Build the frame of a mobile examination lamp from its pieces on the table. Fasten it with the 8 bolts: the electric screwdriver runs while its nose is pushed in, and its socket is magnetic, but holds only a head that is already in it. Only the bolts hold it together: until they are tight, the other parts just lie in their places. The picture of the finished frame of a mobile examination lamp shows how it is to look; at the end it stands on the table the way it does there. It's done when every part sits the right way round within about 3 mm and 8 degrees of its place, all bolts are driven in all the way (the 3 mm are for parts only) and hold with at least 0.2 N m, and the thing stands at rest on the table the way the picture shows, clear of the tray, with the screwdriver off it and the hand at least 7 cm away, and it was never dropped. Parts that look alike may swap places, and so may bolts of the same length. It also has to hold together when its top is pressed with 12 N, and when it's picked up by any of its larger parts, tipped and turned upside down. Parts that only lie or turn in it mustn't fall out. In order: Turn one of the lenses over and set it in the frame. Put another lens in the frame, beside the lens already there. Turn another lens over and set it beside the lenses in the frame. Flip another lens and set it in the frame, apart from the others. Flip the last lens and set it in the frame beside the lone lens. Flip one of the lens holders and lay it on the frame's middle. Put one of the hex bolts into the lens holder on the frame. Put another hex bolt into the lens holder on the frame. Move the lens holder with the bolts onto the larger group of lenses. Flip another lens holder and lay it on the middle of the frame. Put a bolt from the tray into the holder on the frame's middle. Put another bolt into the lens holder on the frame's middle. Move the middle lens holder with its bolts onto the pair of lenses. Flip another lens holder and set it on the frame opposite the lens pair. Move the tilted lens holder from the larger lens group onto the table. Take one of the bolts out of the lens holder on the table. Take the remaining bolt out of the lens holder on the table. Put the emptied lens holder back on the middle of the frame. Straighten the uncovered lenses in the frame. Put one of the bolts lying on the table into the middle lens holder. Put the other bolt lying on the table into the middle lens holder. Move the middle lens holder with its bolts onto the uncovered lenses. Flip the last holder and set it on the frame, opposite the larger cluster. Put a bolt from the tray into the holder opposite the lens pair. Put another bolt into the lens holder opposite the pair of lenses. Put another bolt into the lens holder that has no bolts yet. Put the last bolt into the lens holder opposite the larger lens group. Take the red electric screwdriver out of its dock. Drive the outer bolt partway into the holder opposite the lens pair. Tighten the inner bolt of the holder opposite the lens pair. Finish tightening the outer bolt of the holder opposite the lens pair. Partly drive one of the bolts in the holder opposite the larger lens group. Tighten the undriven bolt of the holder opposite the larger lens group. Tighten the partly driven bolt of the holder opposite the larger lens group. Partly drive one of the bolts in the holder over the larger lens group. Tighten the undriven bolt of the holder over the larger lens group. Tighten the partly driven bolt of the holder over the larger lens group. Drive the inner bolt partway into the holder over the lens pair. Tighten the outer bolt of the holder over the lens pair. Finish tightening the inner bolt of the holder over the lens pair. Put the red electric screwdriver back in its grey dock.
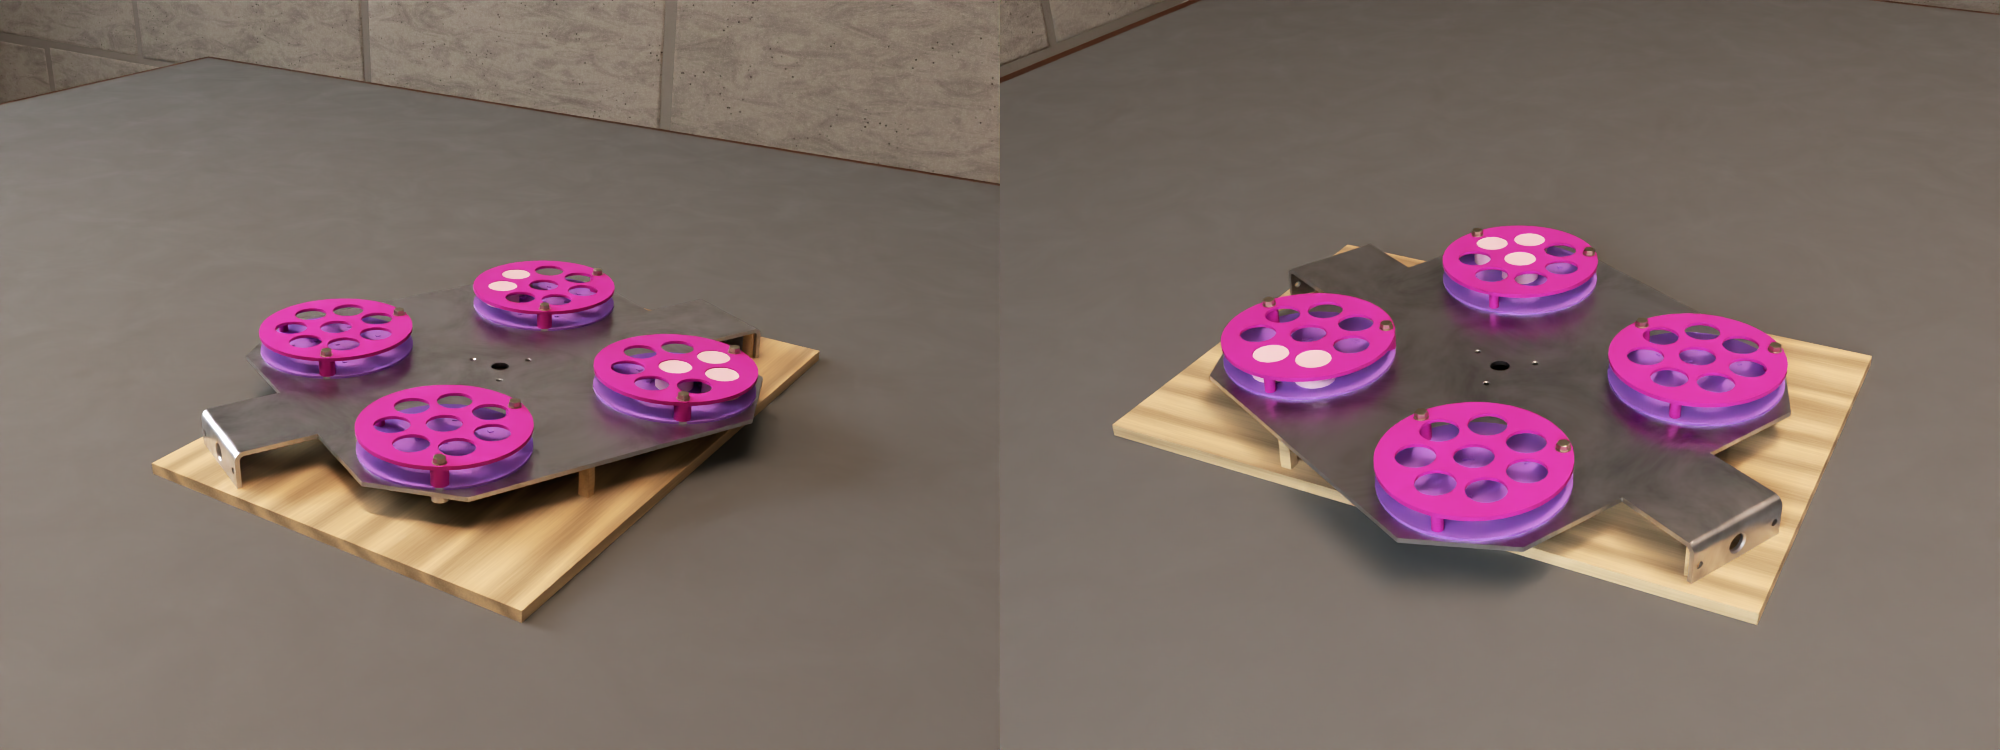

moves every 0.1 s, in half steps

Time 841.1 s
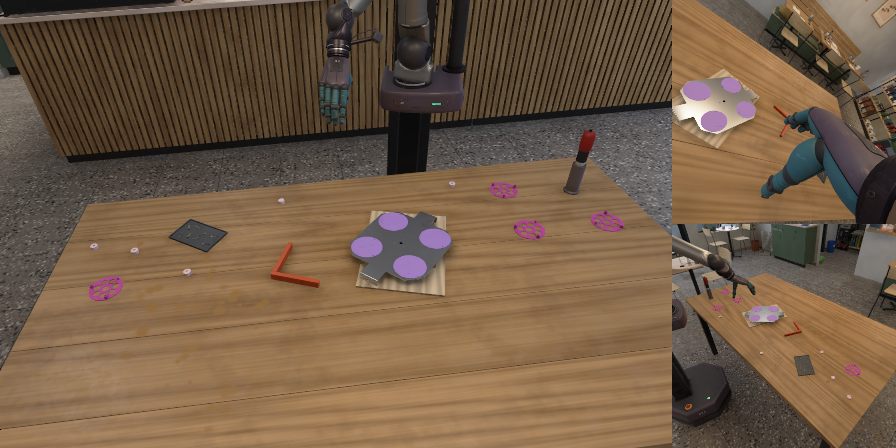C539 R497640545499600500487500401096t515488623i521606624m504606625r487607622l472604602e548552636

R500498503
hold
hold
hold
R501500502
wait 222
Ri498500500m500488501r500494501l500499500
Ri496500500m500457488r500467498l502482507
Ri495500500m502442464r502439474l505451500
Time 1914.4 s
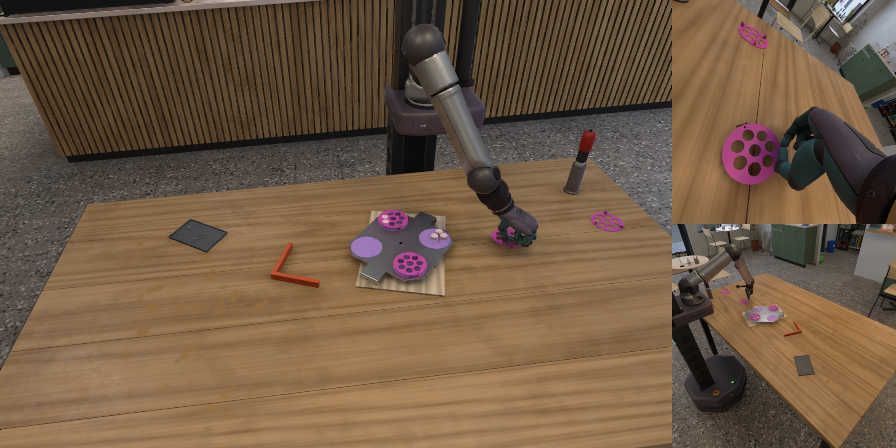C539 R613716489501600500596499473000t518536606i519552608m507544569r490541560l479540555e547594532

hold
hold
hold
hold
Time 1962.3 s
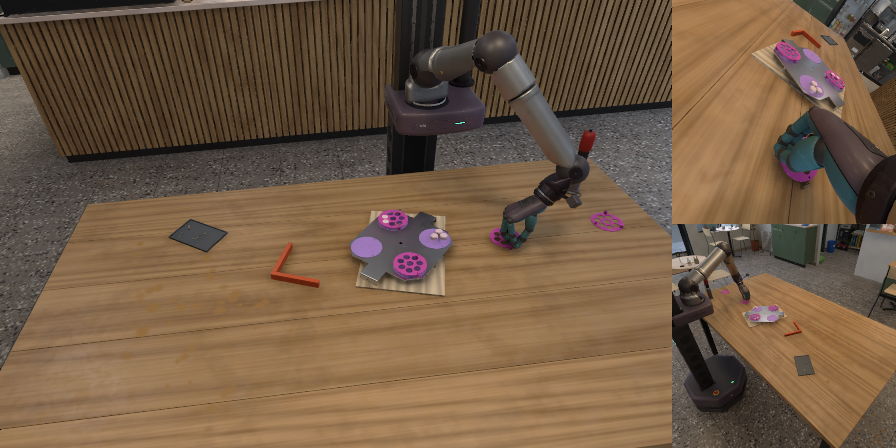C539 R612715489500599484400500501000t515541624i521547624m504550624r488546622l473549609e589600531

R500502503488502501500
R500500503487500499500
R500500503487500499500
R498500501489500498500
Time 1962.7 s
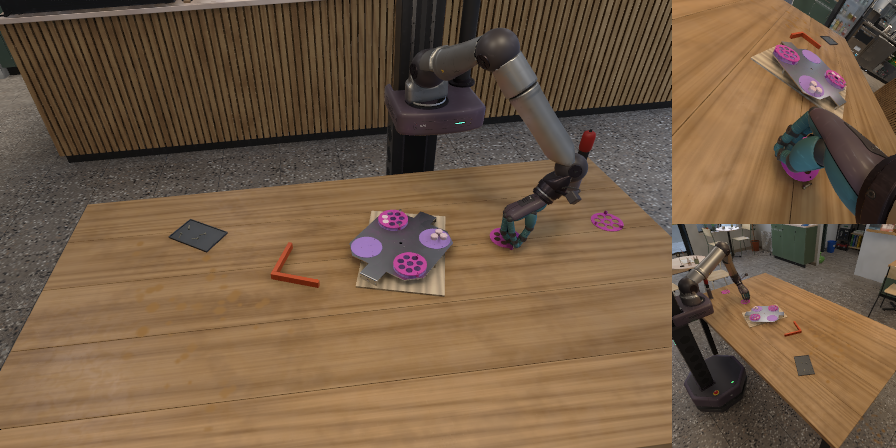C539 R612714489499598479400500501000t515541624i521547624m504551625r488546621l473549609e591598532

R498500501487500499500
R498500501487502499500
hold
R498502501493502500500
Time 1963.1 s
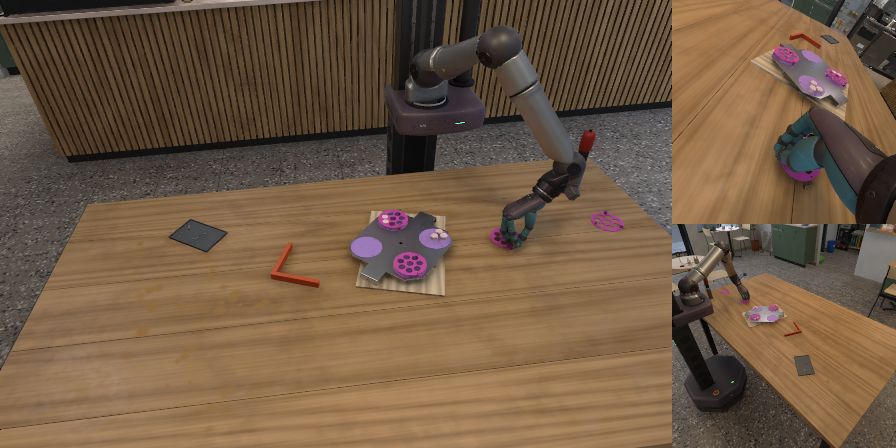C539 R612714490499596473400500502000t514542623i521547624m504551625r488545621l473549609e592597533

hold
R497502500496500501500
hold
hold
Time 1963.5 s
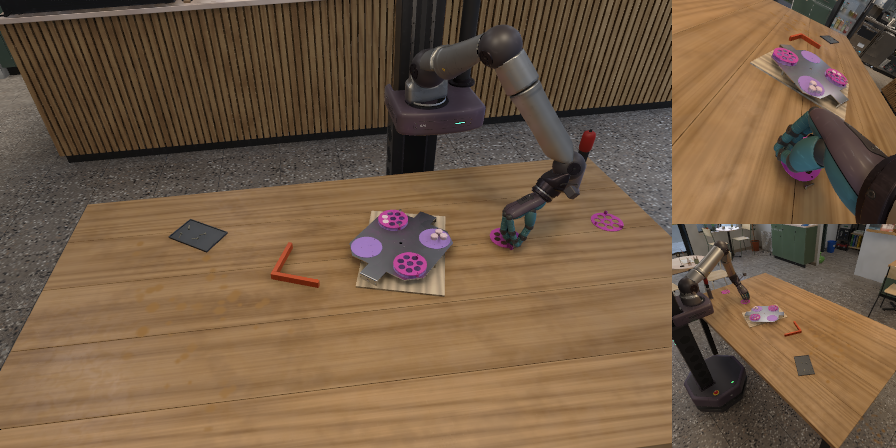C539 R612714490499596472400500502000t514542623i521547624m504551625r488545621l473549609e592597534

hold
hold
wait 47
R497502500497500500500
R498502501494500499500
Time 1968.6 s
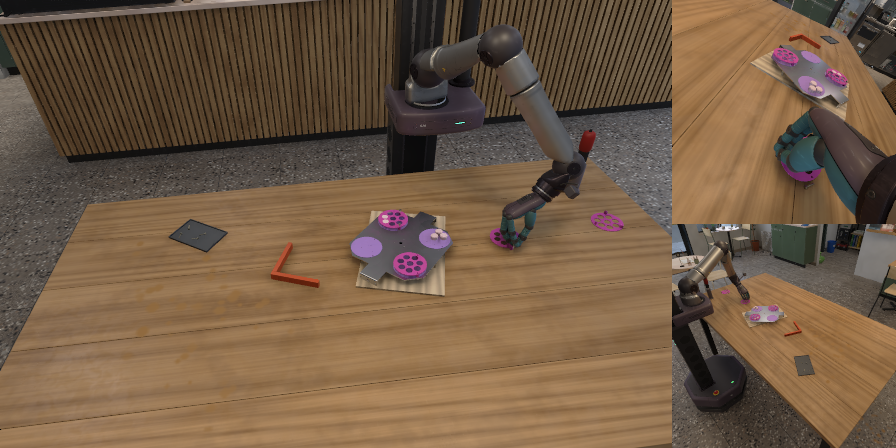C539 R612714490499596471400500502000t514542623i521547624m504551625r488545621l473549609e592597534

R498502501493500500500
R498500501492500499500
R498500501490500500500
R498500501487500499500
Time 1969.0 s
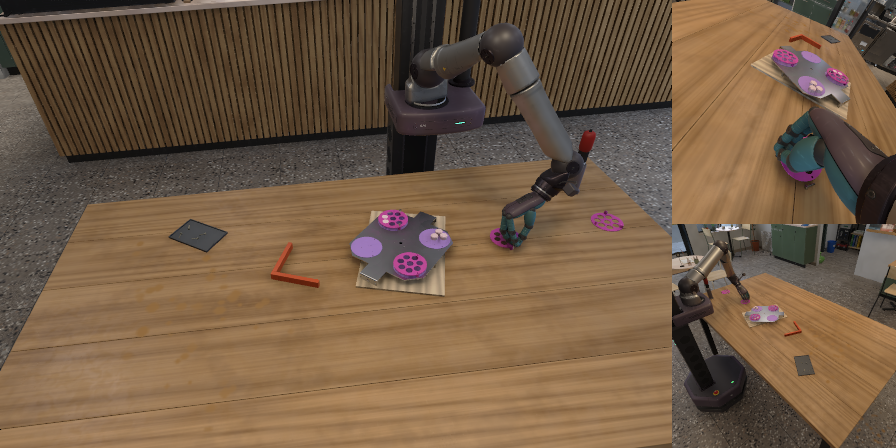C539 R612714490499595468400500501000t514542623i521547624m504551625r488545621l473549609e593597534

R498500501487500499500
R498500501487500499500
R497500500487502499500
R497500500487502499500
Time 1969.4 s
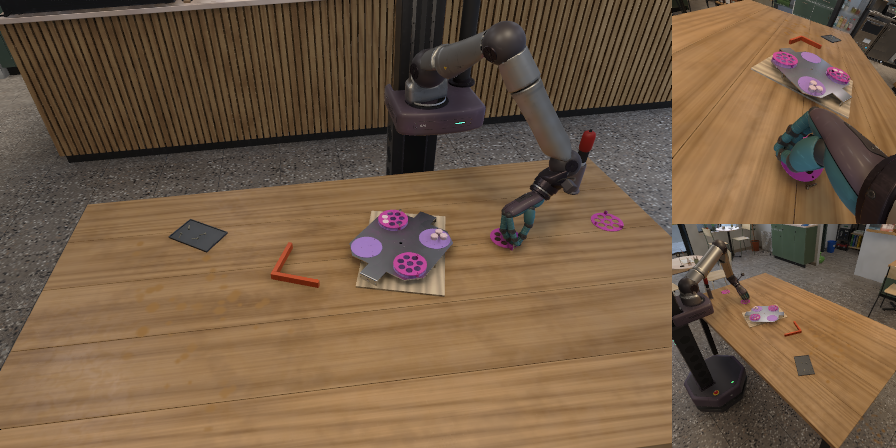C539 R612713490499592462400500502000t514542623i521547624m504551625r488545621l473549609e595596535

R497500500488500501500
R497500502488500501500
R498500501488500501500
R498500501487500499500
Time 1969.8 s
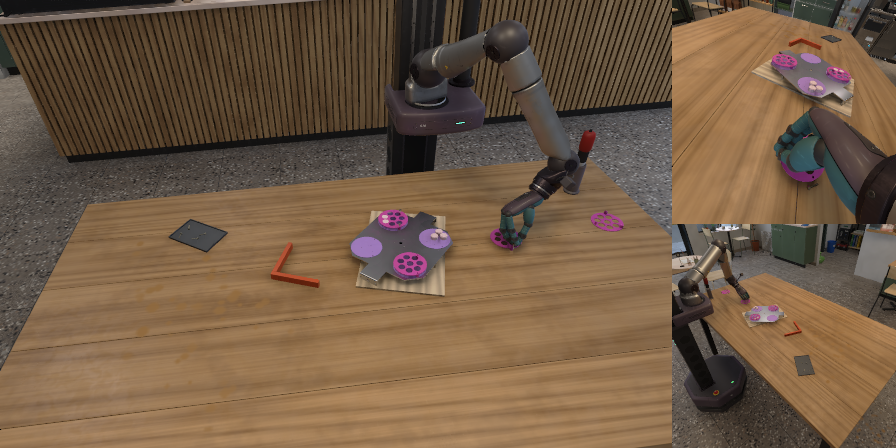C539 R612713490499590457400500501000t514542623i521547624m504551625r488545621l473549609e596595536

R498500501489500498500
R497500502490500500500
R498500501490500500500
hold
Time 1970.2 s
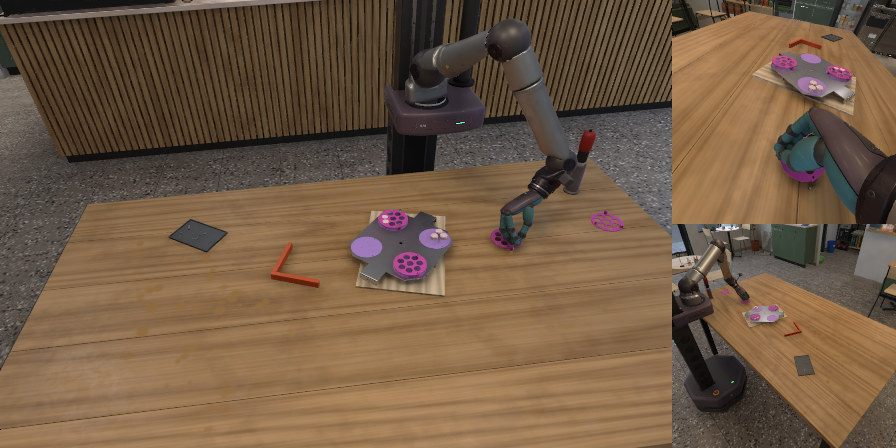C539 R612713490499588452400500501000t514542623i521547624m504551625r488544621l473549609e598595537

hold
R497502500
hold
hold
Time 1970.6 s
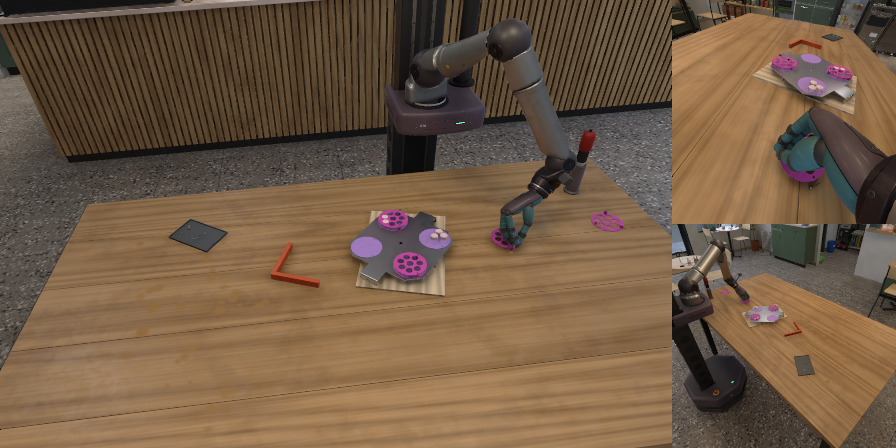C539 R612713490499587451400500501000t514542623i521547624m504551625r488544621l473549609e598595537

hold
hold
hold
hold
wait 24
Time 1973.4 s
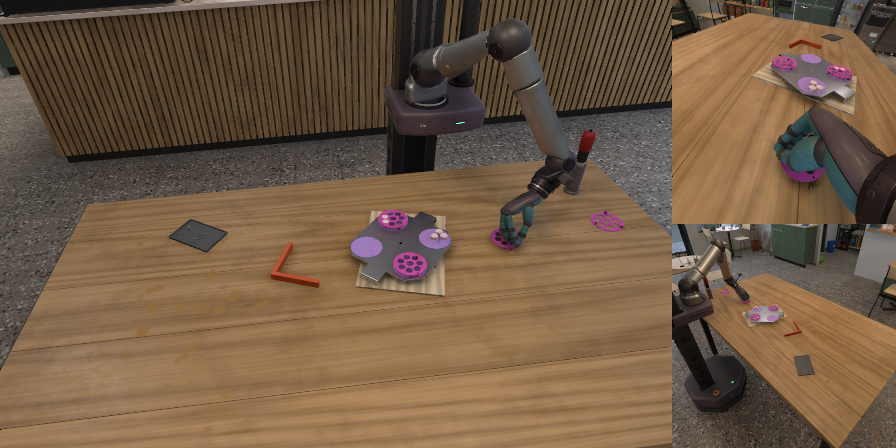C539 R612713490499587451400500501000t514543623i521547624m504551625r488544621l473549609e598595537

hold
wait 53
R497500500
R498496501
R498492501
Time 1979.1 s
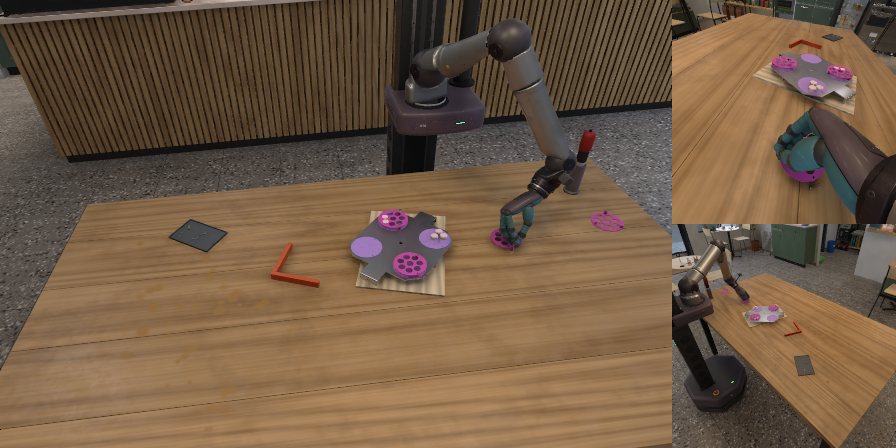C539 R612713490499587451400500501000t514543623i521547624m504551625r488545621l473549609e598595537

R499486506i499499500r499506501l500504500
R497480512
R498474521
R498470524t502503499i500498499m500499500
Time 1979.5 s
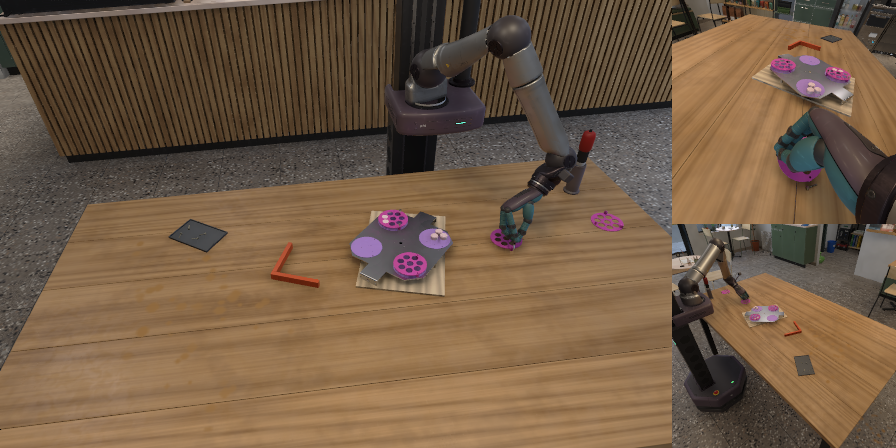C539 R612711491499587451400500501000t514543623i521548625m504551625r487550622l473553609e598593539

R499470526
R498474524
R498480518
hold
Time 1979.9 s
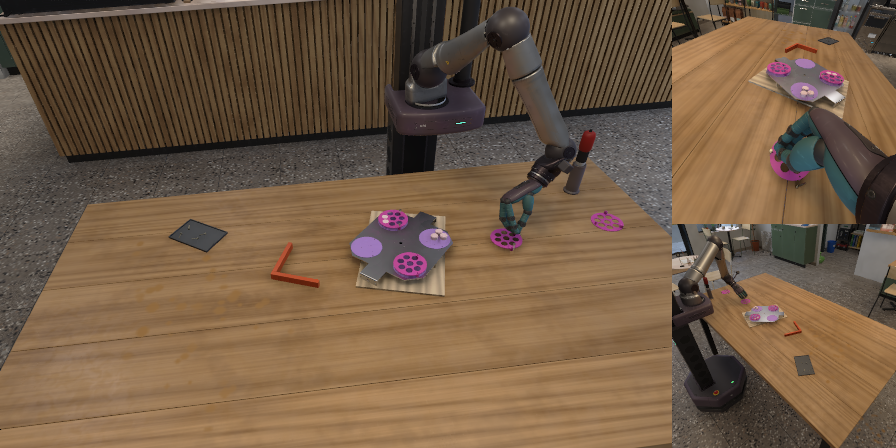C539 R612707494499587451400500501000t514543623i521548625m504550625r487550622l473553609e597589541

hold
hold
hold
hold
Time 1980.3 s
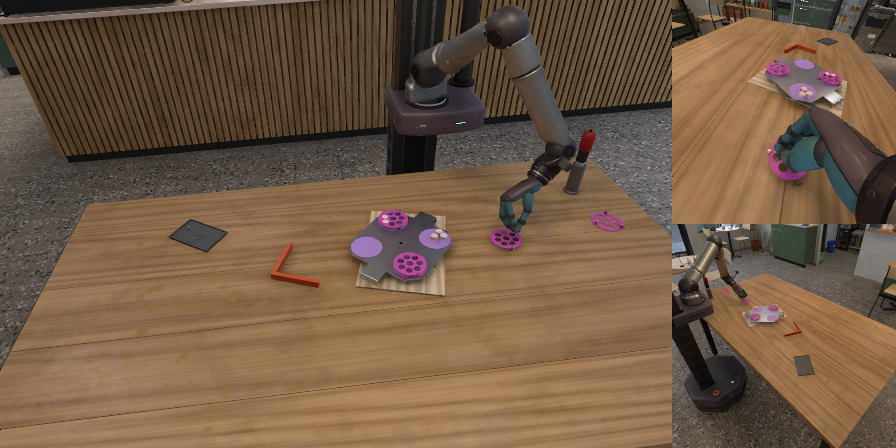C539 R612706495499587451400500501000t514543623i521548625m504550625r487550622l473553609e597589541

hold
hold
hold
hold
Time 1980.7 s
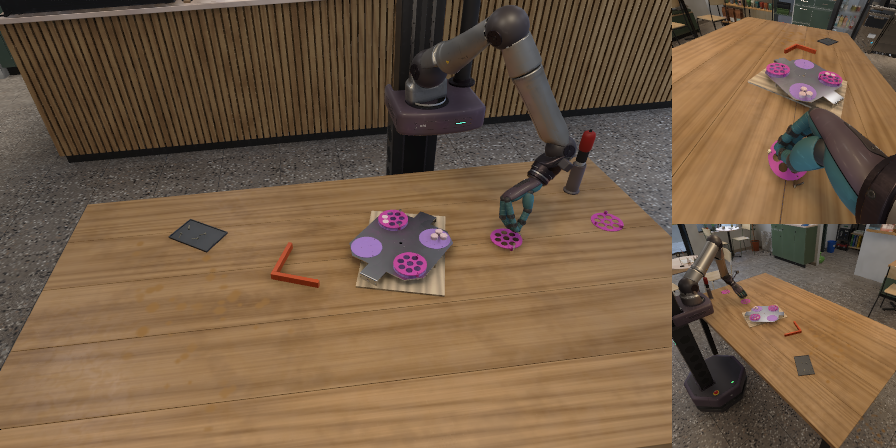C539 R612706495499587451400500501000t514543623i521548625m504550625r487550622l473553609e597589541

hold
hold
hold
hold
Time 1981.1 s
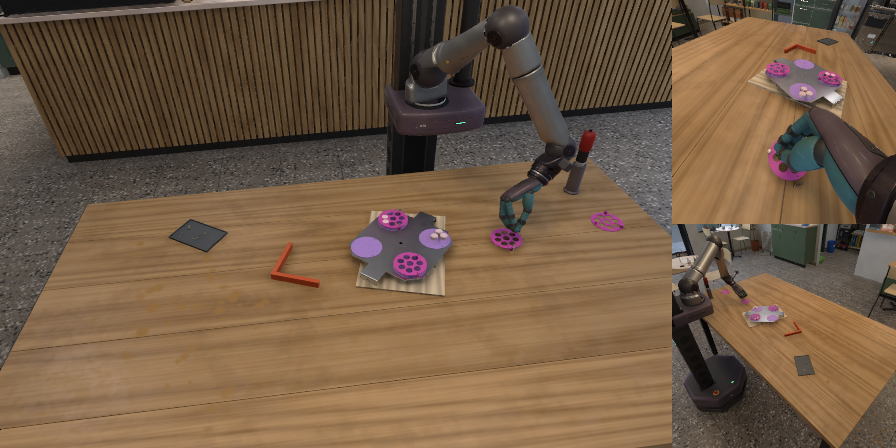C539 R612706495499587451400500501000t514543623i521548625m504550625r487550622l473553609e597589541

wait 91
Rt501502500i500500499m500500499r500501500
R496500498506498501500t501498500i500504500m500503500r500504500l500503500
R495500494514492502500t501493501i500508501m500507500r500507500l500505500
R496502488524488502500t501494501i500507501m500506501l500506500
